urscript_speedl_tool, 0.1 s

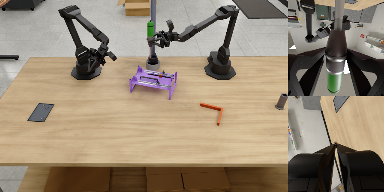R -313 761 1179, -39 51 -76, 22 86 46, 2. L 26 654 1338, -97 -5 -23, 23 0 -97, 36. Camera 956, -1 63 78, 100 1 0

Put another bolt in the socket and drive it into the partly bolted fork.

speedl(in_tool([-0.109, -0.003, -0.091, 0.46, -0.56, -1.21]), a=5) # right
rq_move(255) # right
speedl(in_tool([0.000, 0.000, 0.000, 0.00, 0.00, 0.00]), a=5) # left
rq_move(154) # left
